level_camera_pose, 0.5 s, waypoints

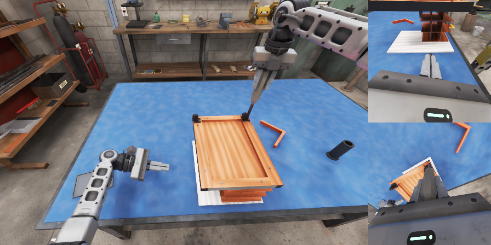R 275 274 465, 1 100 1, 98 0 -22, 29. L -72 528 279, 96 26 0, -6 20 -98, 2. Base. Head 0 45. Camera 1364, 0 71 71, 100 0 0
R569569366501600501598500478029 L482632320596526500494520402002 B500500500 E500500

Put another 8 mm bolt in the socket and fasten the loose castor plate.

R569571366500600501598500478000 L485632320598520500500500400002
